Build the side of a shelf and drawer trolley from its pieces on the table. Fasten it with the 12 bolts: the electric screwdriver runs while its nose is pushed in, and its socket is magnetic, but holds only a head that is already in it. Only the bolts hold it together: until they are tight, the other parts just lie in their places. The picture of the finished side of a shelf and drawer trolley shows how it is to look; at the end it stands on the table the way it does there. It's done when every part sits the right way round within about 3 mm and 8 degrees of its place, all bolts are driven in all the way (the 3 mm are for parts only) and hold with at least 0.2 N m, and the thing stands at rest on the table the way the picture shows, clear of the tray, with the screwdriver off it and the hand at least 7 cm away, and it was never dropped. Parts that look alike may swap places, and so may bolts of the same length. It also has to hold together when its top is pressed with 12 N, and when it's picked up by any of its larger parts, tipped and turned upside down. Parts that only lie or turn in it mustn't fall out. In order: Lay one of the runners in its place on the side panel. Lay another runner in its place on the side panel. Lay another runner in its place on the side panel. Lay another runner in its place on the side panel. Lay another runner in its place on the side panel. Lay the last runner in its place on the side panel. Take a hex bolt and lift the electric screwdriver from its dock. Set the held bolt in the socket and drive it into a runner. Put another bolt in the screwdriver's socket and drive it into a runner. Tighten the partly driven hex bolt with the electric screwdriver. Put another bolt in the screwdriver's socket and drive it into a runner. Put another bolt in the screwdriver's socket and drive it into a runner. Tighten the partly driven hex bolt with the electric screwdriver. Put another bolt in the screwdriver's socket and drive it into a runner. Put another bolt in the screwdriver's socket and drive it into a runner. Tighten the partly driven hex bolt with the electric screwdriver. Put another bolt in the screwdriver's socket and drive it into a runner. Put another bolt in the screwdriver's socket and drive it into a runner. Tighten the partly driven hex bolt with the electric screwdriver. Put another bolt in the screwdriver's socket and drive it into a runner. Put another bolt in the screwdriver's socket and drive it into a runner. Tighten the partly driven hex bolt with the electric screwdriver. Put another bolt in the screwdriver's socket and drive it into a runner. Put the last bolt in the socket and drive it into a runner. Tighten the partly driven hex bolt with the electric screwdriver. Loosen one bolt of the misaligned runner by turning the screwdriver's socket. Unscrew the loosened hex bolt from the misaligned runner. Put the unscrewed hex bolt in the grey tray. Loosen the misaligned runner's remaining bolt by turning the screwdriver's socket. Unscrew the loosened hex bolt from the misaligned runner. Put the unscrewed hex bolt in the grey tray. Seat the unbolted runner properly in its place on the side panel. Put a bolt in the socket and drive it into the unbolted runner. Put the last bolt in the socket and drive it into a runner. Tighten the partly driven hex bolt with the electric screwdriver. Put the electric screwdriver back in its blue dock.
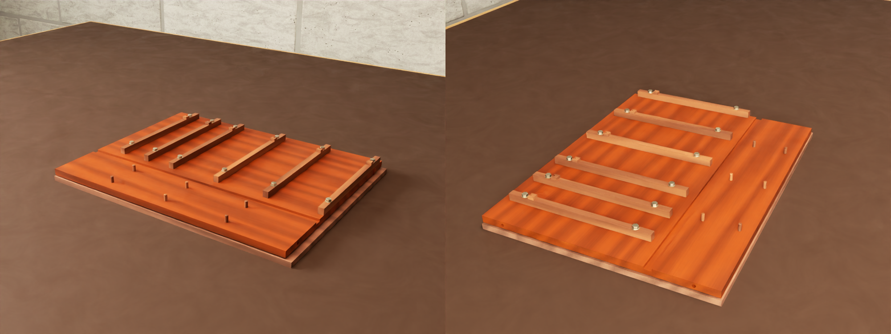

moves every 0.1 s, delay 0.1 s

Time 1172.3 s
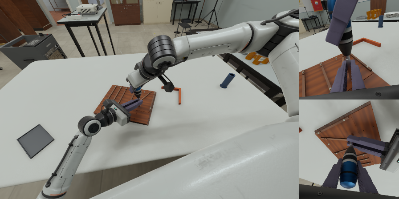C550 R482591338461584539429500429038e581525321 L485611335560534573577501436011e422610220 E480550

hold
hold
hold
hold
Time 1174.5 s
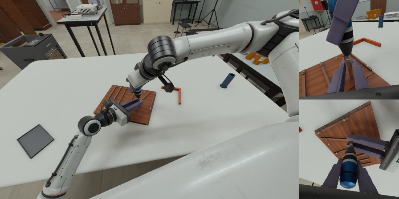C550 R482591338461583539429500429038e581525321 L485612335560534573577501436020e422610220 E480550

hold
hold
hold
hold
hold
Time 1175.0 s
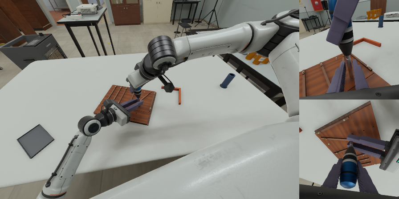C550 R482591338461583539429500429038e581525321 L485612335560534573577501436020e422610220 E480550

hold
hold
hold
hold
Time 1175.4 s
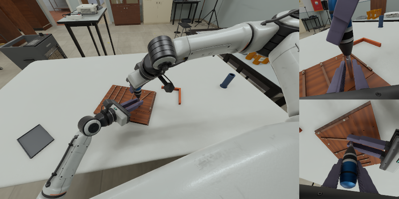C550 R482591338461583539429500429038e581525321 L485612335560534573577501436020e422610220 E480550

hold
hold
hold
hold
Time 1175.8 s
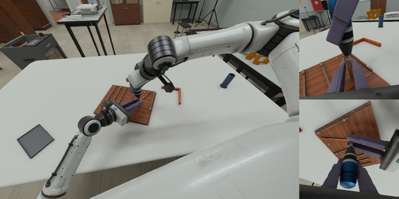C550 R482591338461583539429500429038e581525321 L485612335560534573577501436020e422610220 E480550

hold
hold
hold
hold
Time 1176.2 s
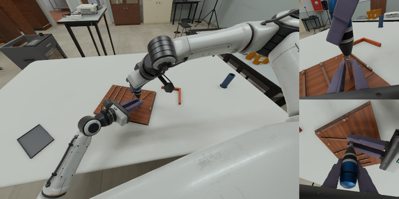C550 R482591338461583539429500429038e581525321 L485612335560534573577501436020e422610220 E480550

hold
hold
hold
hold
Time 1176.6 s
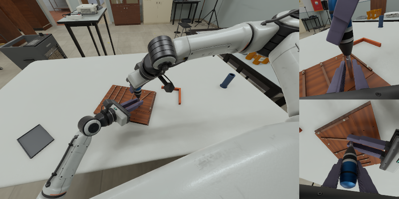C550 R482591338461583539429500429038e581525321 L485612335560534573577501436020e422610220 E480550

hold
hold
hold
hold
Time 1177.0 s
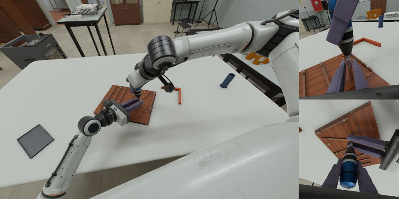C550 R482591338461583539429500429038e581525321 L485612335560534573577501436020e422610220 E480550

hold
hold
hold
hold
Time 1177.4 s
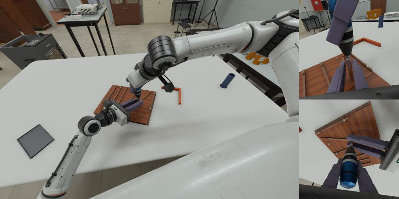C550 R482591338461583539429500429038e581525321 L485612335560534573577501436020e422610220 E480550

hold
hold
hold
hold
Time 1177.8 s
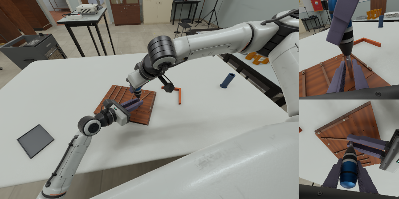C550 R482591338461583539429500429038e581525321 L485612335560534573577501436020e422610220 E480550

hold
L500500499500501500500
L501500499500507500500
L501500499500514500500
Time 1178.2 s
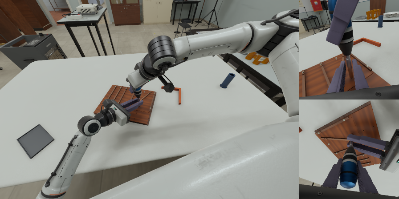C550 R482591338461583539429500429038e581525321 L485612335561534571576501435020e422610220 E480550

L500500499500516500500
L500500499500516500500
L501500498500516500500
L502500498500516500500
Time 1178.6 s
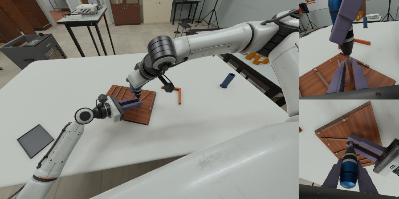C550 R482591338461583539429500429038e581525321 L485612335576534555558501419020e414605228 E480550

L502500498500516500500
L501499498500516500500
L500499498500515500500
L501500498500515500500
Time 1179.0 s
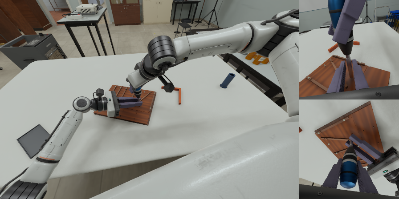C550 R482591338461583539429500429038e581525321 L485612334588533535537501407020e413600238 E480550

L501500498500516501500
L501499498500515501500
hold
L500500500499502500500
